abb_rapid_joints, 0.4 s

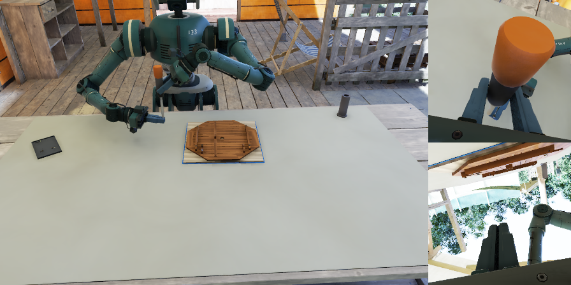R joints 17 48 -36 108 -52 43 -82, 412 -77 119, 17 98 -10, -98 17 0, 2. L joints 68 26 -55 112 -99 66 -3, 427 -67 266, 14 -79 -60, -98 -17 0, 29. Torso joints 332. Base. Camera 1610 95 793, -83 3 -55, 5 100 -1
T_ROB_R: MoveAbsJ [17.0,48.1,-36.2,108.3,-51.7,42.9,-81.7], vmax, fine, tool0;
T_ROB_R: g_MoveTo 1.7;
T_ROB_L: MoveAbsJ [67.7,25.7,-55.4,111.6,-98.9,66.4,-2.9], vmax, fine, tool0;
T_ROB_L: g_MoveTo 29.0;
Set_torso [332.3];
Set_base [0.0,0.0,0.0];

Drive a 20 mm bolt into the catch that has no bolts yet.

T_ROB_R: MoveAbsJ [17.3,47.6,-36.7,108.2,-52.2,42.7,-81.5], vmax, fine, tool0;
T_ROB_R: g_MoveTo 0.0;
T_ROB_L: MoveAbsJ [67.6,25.8,-55.3,111.7,-98.9,66.3,-2.9], vmax, fine, tool0;
T_ROB_L: g_MoveTo 0.1;
